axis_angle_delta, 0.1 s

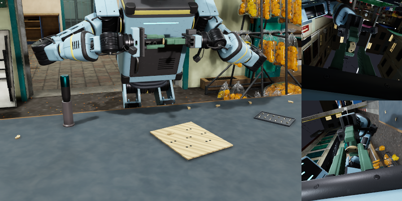R 399 -67 330, 0 100 0, 1 0 -100, 26. L 400 -35 330, -1 -100 0, 100 -1 0, 26. Base. Camera 1618 -414 513, -92 23 -32, 24 97 0

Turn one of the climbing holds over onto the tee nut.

right position: 0.0 0.0 0.0; gripper: 2.1
left position: 0.1 -0.8 0.0; rotation: 0.76 0.14 -0.63 0.9
base: 0.0 0.0 0.0
